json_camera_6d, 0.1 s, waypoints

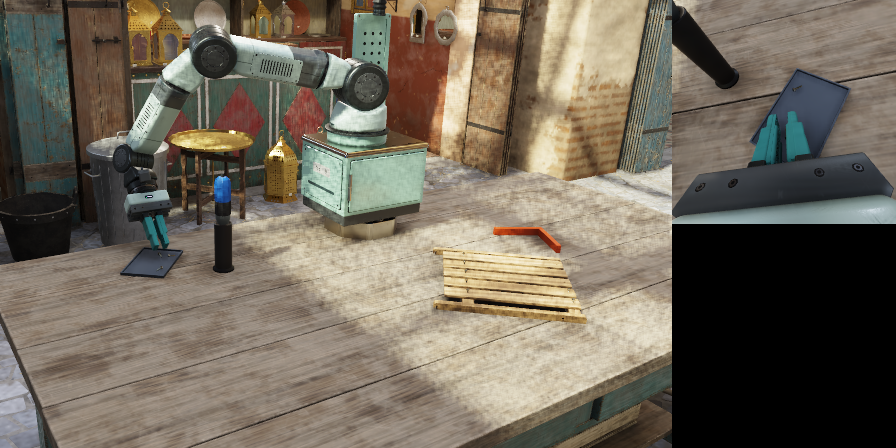R -403 43 1590, 36 88 -32, -83 15 -53, 13. Camera 645, 4 -94 -35
{"arm": {"position": [-0.403, 0.043, 1.590], "rotation": [0.415, -0.459, -0.786, -0.834, 0.153, -0.530], "gripper": 0.013}}

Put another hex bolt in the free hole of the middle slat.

{"arm": {"position": [-0.410, 0.034, 1.595], "rotation": [0.360, -0.571, -0.737, -0.834, 0.156, -0.529], "gripper": 0.036}}
